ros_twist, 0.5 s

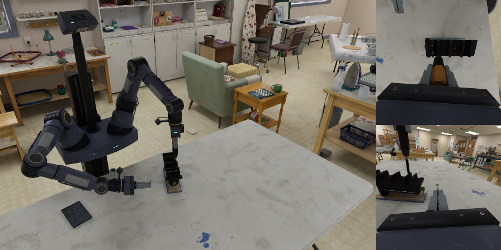R 585 52 129, 42 90 -14, 90 -39 18, 2. L 533 249 270, -1 0 -100, -86 50 0, 28. Base. Camera 1550 -423 1081, -70 52 -50, 59 81 1

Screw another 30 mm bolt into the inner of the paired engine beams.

right_twist: {linear: {x: -0.007, y: 0.027, z: -0.003}, angular: {x: 0.26, y: 0.23, z: -0.04}}
right_gripper: {position: 0.000}
left_twist: {linear: {x: 0.000, y: 0.000, z: -0.001}, angular: {x: 0.00, y: 0.00, z: 0.00}}
left_gripper: {position: 0.000}
cmd_vel: {linear: {x: 0.000, y: 0.000}, angular: {z: 0.000}}
